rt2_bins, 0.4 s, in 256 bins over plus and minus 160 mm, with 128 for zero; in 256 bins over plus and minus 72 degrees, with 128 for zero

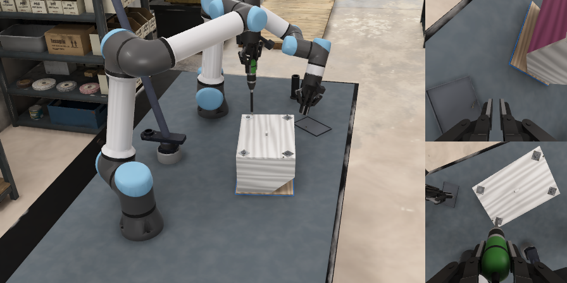R 323 121 382, 1 0 -100, -34 -94 0, 35. L 505 314 115, -17 -41 -90, -78 -50 38, 12. Camera 736 -1582 1143, -28 80 -53, 95 29 -6

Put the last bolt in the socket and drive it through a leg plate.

0 128 128 128 128 128 128 180 136 145 95 142 112 89 226
